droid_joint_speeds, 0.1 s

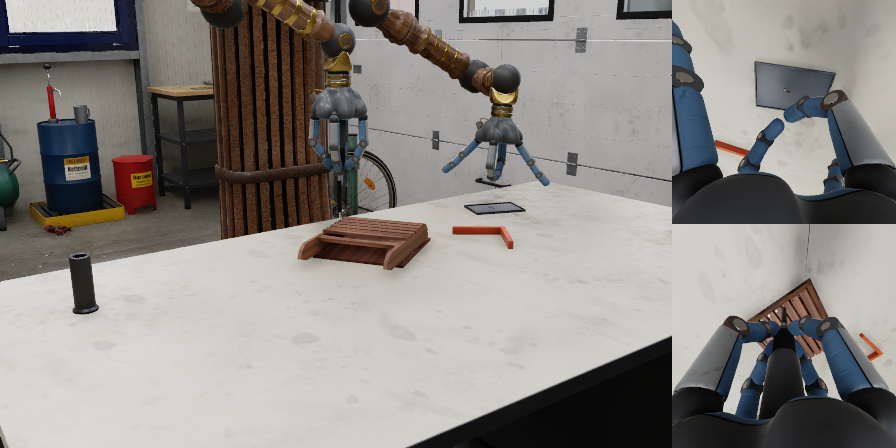R joints 42 107 -115 130 88 -60 39, 509 -154 958, 1 0 -100, 70 71 0, 23, tips 0 -23 179, 23 -1 179, 1 20 178, -20 0 179. L joints 85 61 -102 121 63 -92 -22, 506 373 847, 0 -10 -100, -51 86 -8, 7, tips 0 13 163, 143 0 160, 0 -13 163, -142 0 161. Torso joints 358. Base. Camera 1903 -1074 1266, -81 53 -27, 55 84 -2

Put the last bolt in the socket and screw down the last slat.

[0.00, 0.00, 0.00, 0.01, 0.00, 0.00, 0.01, 0.96, 0.000, 0.000, 0.000, 0.000, 0.000, 0.000, 0.010, -0.006, -0.013, 0.000, 0.000, 0.000, -0.06, -0.02, -0.27, -0.13, -0.31, 0.09, -0.13, 0.97, 0.000, 0.000, 0.000, 0.000, 0.000, 0.000, 0.000, 0.000, 0.000, 0.000, 0.000, 0.000, 0.000, 0.000, 0.000, 0.00]
